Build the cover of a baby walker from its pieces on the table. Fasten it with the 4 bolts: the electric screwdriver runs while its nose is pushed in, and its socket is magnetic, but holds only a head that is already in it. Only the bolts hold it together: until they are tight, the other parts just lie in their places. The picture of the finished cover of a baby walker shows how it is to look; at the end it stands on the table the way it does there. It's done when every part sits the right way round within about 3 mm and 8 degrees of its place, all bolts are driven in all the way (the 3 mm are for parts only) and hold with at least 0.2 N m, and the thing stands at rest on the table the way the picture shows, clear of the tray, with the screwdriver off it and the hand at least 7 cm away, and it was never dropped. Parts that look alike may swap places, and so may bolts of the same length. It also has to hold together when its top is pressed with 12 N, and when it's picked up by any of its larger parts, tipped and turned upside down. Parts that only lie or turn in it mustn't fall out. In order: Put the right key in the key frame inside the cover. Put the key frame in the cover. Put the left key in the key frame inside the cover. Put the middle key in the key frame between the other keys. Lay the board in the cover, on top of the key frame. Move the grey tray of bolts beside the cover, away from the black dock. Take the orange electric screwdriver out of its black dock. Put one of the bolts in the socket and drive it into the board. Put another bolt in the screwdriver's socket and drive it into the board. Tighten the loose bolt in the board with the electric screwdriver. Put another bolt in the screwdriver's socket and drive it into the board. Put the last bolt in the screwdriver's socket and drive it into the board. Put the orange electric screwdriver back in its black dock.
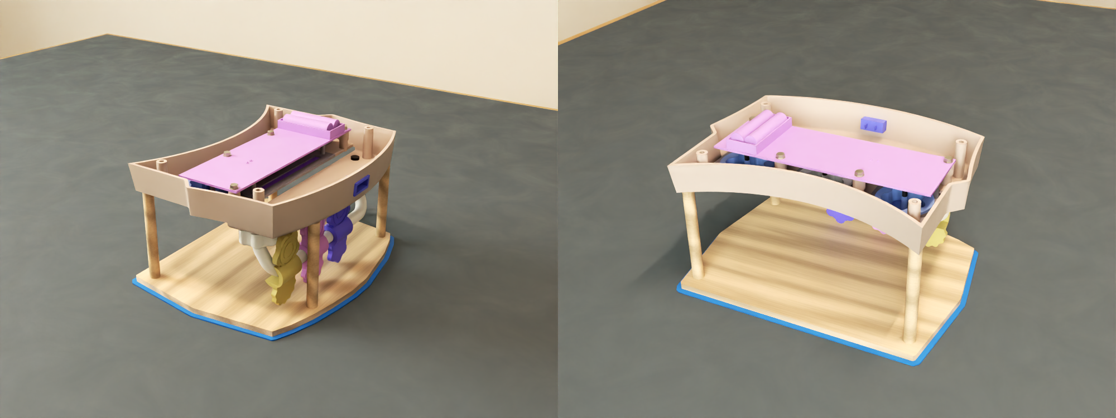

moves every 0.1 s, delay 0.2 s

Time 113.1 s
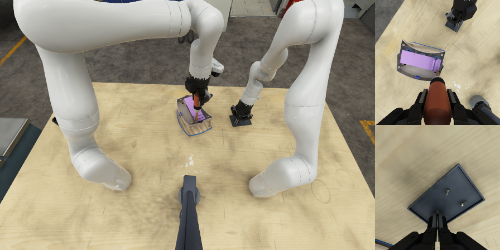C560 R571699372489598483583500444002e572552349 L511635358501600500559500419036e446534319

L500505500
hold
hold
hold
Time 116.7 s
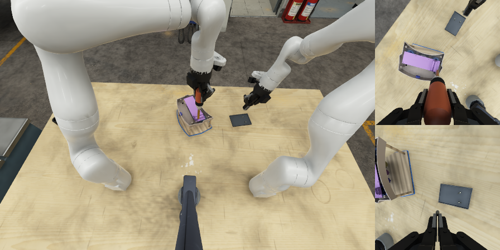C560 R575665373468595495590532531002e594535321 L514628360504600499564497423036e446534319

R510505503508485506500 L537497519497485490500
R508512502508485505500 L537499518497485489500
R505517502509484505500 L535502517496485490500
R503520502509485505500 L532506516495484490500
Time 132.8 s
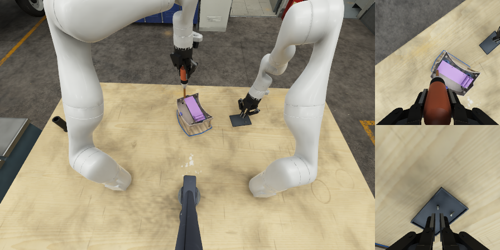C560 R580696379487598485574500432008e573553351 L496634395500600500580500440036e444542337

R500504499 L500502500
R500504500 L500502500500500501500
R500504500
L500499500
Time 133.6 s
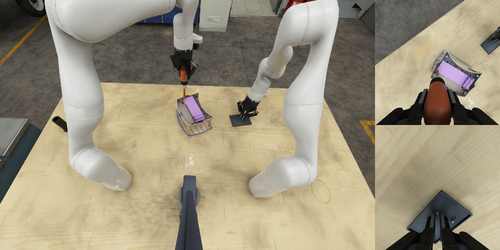C560 R580699379487598485574500432008e574555353 L495635395499600500580500440036e445542338

hold
Re509499500
hold
hold
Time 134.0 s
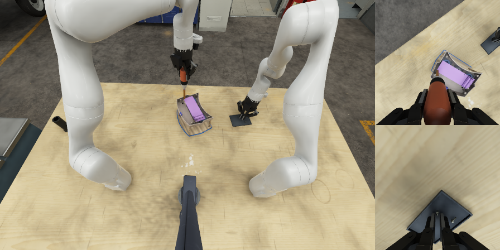C560 R580699379487598485574500432008e574555353 L495635395500600500580500440036e445542338

hold
hold
R500501500500500500495
L501499500
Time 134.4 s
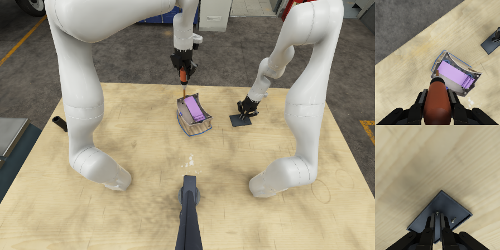C560 R580699379487598485574500432008e576554352 L495635395499600500580500440036e445542338

L502499500
hold
L501499500
L500500500
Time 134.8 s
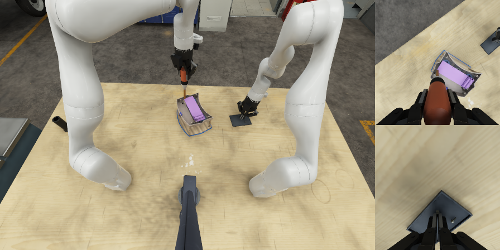C560 R580699379487598486574500432002e576554352 L496635395499600500580500440036e445542338

L500501500
L500501500
L500501500
hold
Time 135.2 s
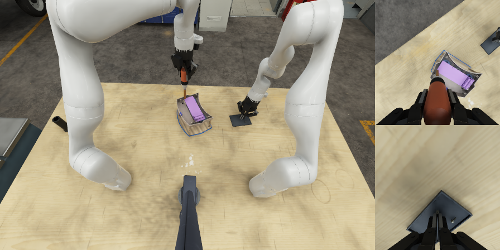C560 R580699379487598486574500432002e576554352 L496635395499600500580500440036e445542338

hold
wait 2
Re506499500
hold
hold
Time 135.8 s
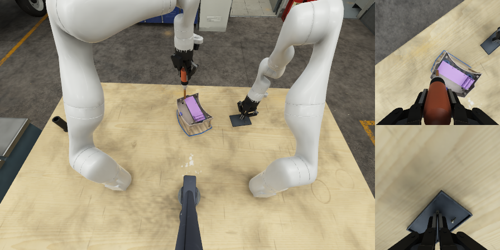C560 R580699379487598486574500432002e576554352 L496635395499600500580500440036e445542338

hold
hold
hold
L500502500
L500503500
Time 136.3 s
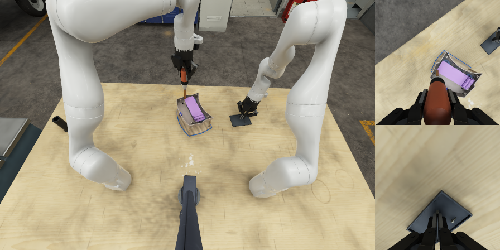C560 R580699379487598486574500432002e577554352 L496635395499600500580500440036e445542338

L500504500
L500505500
hold
hold
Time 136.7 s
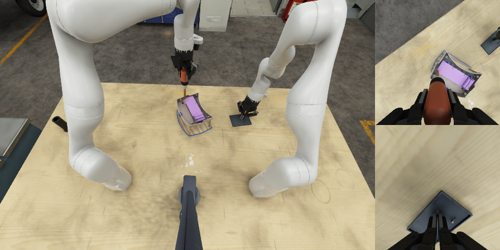C560 R580699379487598486574500432002e577554352 L496636395499600500580500440036e445542338

hold
hold
hold
hold
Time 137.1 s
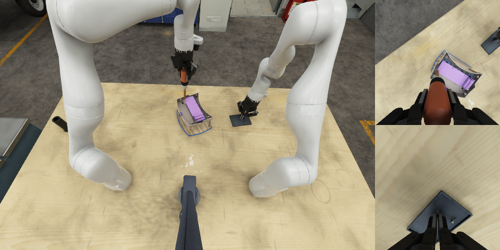C560 R580699379487598486574500432002e577554352 L496636395499600500580500440036e445542338

hold
hold
hold
hold
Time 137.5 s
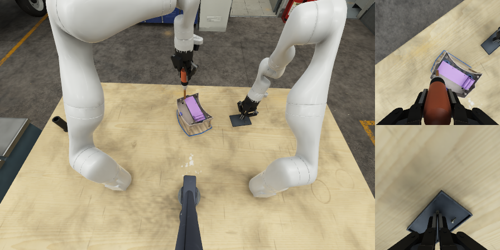C560 R580699379487598486574500432002e577554352 L496636395499600500580500440036e445542338

hold
hold
hold
hold
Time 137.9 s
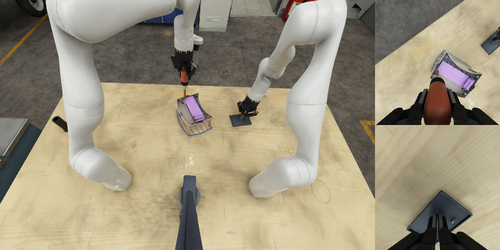C560 R580699379487598486574500432002e577554352 L496636395499600500580500440036e445542338

hold
hold
L500503500
L500505500
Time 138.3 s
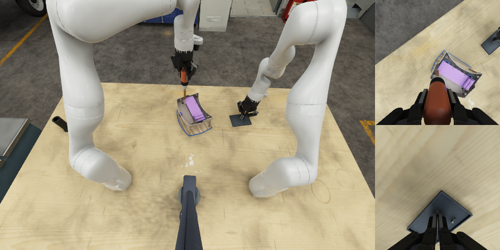C560 R580699379487598486574500432002e577554352 L496636395499600500580500440036e445542338

hold
hold
L500504501
hold
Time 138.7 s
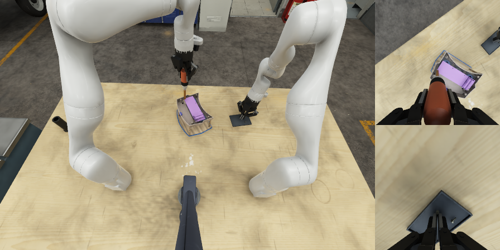C560 R580699379487598486574500432002e577554352 L496637395499600500580500440036e445542338

L500505500
hold
L500504500
hold
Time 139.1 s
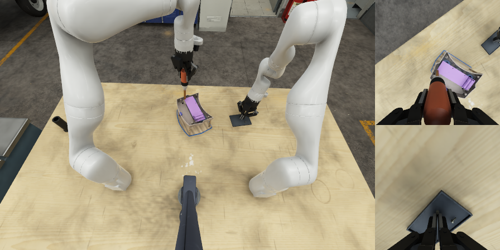C560 R580699379487598486574500432002e577554352 L496637395500600500580500440036e445542338

hold
hold
hold
L500505500
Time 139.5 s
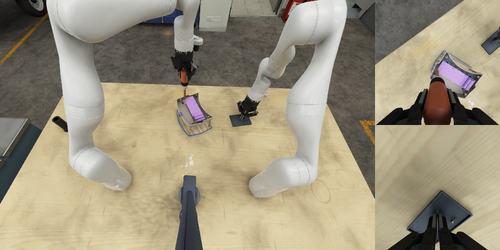C560 R580699379487598486574500432002e577554352 L496637395499600500580500440036e445542338

hold
hold
hold
hold
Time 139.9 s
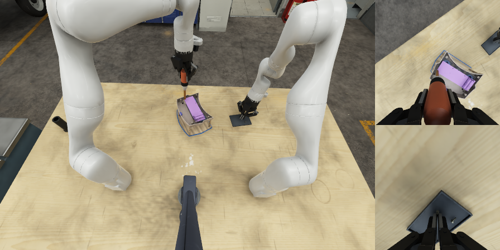C560 R580699379487598486574500432002e577554352 L496637395500600500581500441036e445542338

hold
hold
L500505500
hold
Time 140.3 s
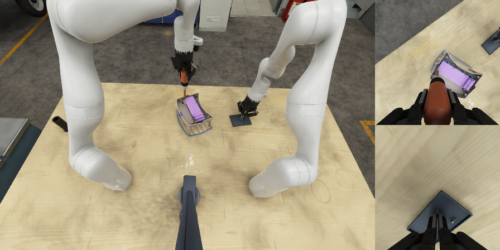C560 R580699379487598486574500432002e577554352 L496637395500600500580500440036e445542338

hold
hold
hold
hold
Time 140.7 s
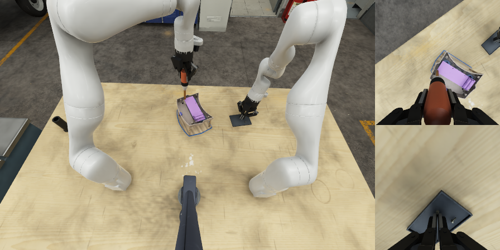C560 R580699379487598486574500432002e577554352 L496637395499600500580500440036e445542338

hold
hold
hold
hold
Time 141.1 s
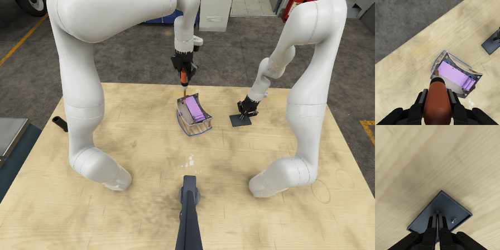C560 R580699379487598486574500432002e577554352 L496637395499600500580500440036e445542338

hold
hold
hold
hold
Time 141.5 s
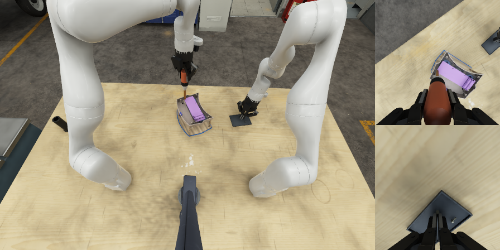C560 R580699379487598486574500432002e577554352 L496637395499600500580500440036e445542338

L500504501
L499497500
L500489499
L503480493501502500500
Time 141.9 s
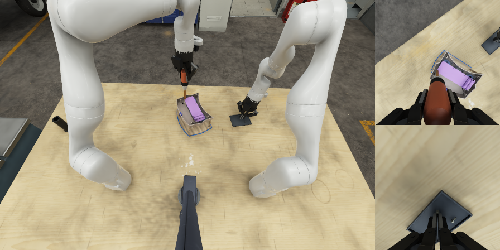C560 R580699379487598486574500432002e577554352 L496637396499600500580500440036e445542338

L507471485500504500500
L513477473500506500500
L516491463500509500500
L518496455500511500500
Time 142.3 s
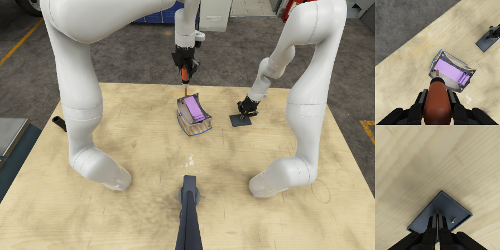C560 R580699379487598486574500432002e577554352 L498629391500600500578500437036e445540335

L516492454501510500500
L517493454500510500500
L518495457500510500500
L515502466500508500500
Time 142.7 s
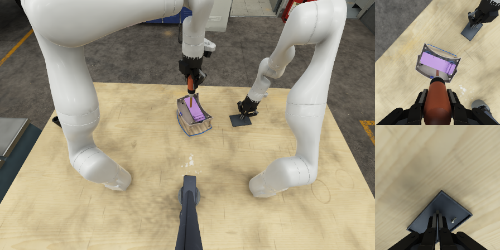C560 R580699379487598486574500432002e577554352 L505627372499600501568501426036e444536326

R500501500 L511508476500506500500
L505512487
L502512495
L500508499
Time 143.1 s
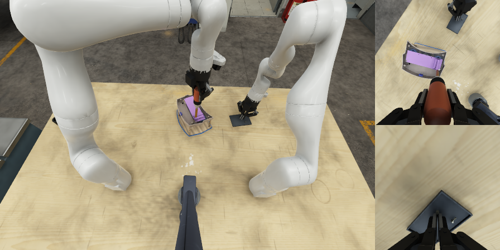C560 R580699379487598486574500432002e577554352 L511630358499600501559501419036e444534320

L500503501
hold
hold
L500499500
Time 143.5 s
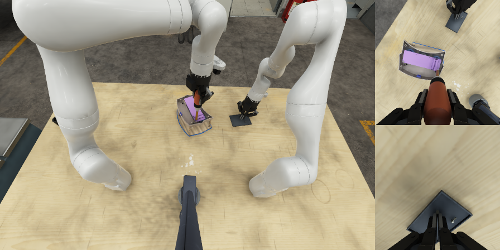C560 R580699379487598486574500432002e577554352 L511632358499600501559501419036e445534320

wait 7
L500501499
L500504499
L501505499
L501504499
L500503499
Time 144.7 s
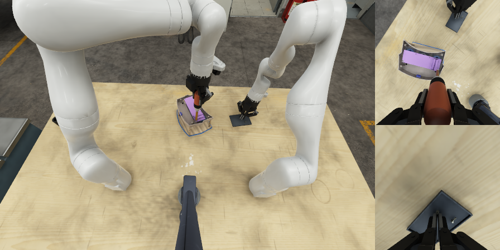C560 R580699379487598486574500432002e577554352 L511633358499600501559501419036e445535320

L500504500
L500504500
L500504500
L500504500
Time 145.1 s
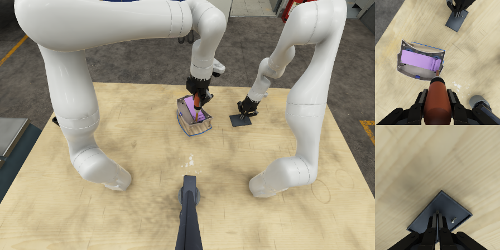C560 R580699379487598486574500432002e577554352 L511635358499600501559501419036e445535321

L500505500
L500505500
L500505500
hold
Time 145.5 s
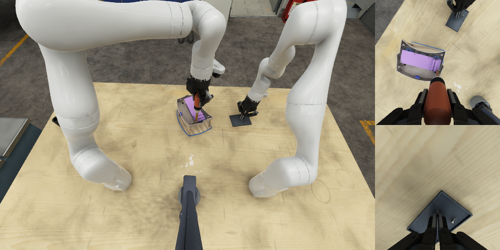C560 R580699379487598486574500432002e577554352 L511636358499600501559501419036e445535321

L500504500
hold
L499504500
L499505500
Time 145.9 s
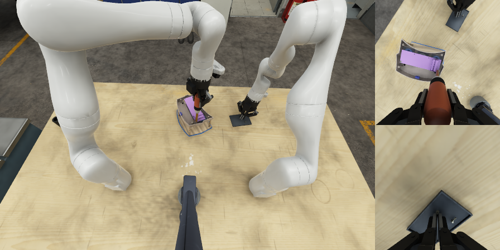C560 R580699379487598486574500432002e577554352 L511636358499600501559501419036e445535321

hold
L500504500
hold
hold
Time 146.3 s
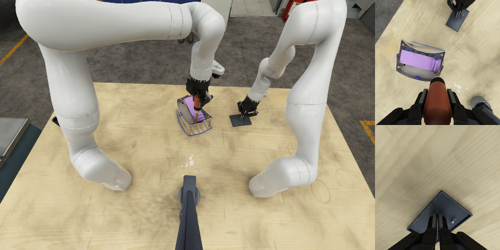C560 R580699379487598486574500432002e577554352 L511637358500600501559501419036e445535321

L500504500
L500505500
hold
hold
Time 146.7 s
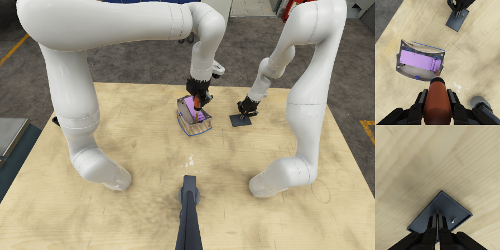C560 R580699379487598486574500432002e577554352 L511637358499600501559501419036e445535321

hold
hold
L500505500
hold
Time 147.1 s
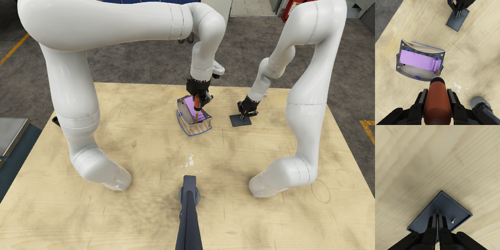C560 R580699379487598486574500432002e577554352 L511637358499600501559501420036e445535321

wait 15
R500498500
R500489500
R501480501501498501500
R501476501502492503500
R501476500503487505500
